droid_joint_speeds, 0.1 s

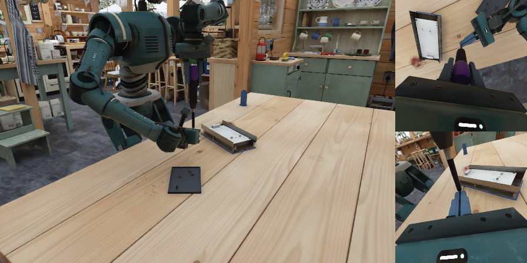R joints 48 50 -78 71 -28 77 -115, 411 -170 81, -25 94 -23, 97 26 0, 2. L joints 109 -15 -100 66 -67 84 46, 409 -160 275, 0 0 -100, -54 -84 0, 35. Torso joints 397. Base. Camera 939 -918 436, -52 77 -36, 83 56 0

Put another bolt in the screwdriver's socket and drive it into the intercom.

[0.00, 0.00, 0.00, 0.00, 0.00, 0.00, 0.00, 1.00, 0.11, -0.01, -0.16, -0.02, 0.19, -0.10, 1.78, 1.00, 0.000, 0.000, 0.000, 0.00]
